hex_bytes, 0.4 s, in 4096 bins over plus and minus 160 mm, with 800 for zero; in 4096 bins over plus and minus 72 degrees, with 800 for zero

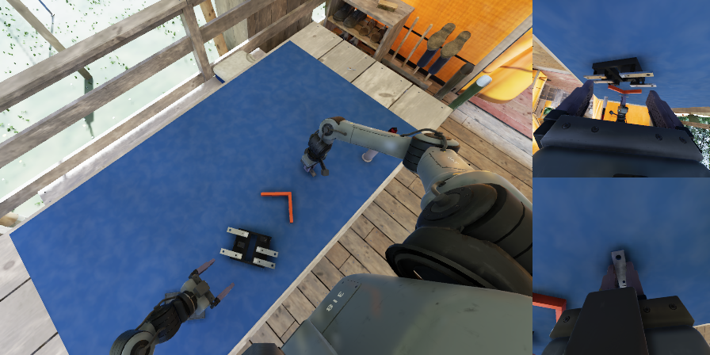R 198 888 396, 0 100 0, 86 0 51, 19. L -157 794 -49, 54 67 51, -69 0 73, 94. Base. Head -43 69. Camera 904, 0 93 36, 100 0 0

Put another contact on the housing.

7C372F5FA82D7F07B4E95800800800800800800008800800800800800
